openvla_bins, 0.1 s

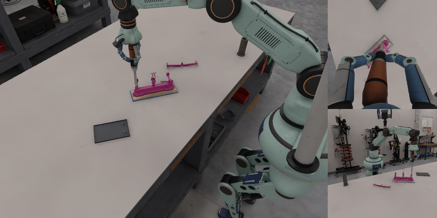R -131 -210 1036, 2 71 70, -54 -58 60, 22, tips 0 -26 145, 14 6 143, -14 7 143. Base. Camera 836, -1 -69 -73

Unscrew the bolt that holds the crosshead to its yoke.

128 128 128 128 103 102 12 128 128 128 128 128 128 128 128 128 128 128 128
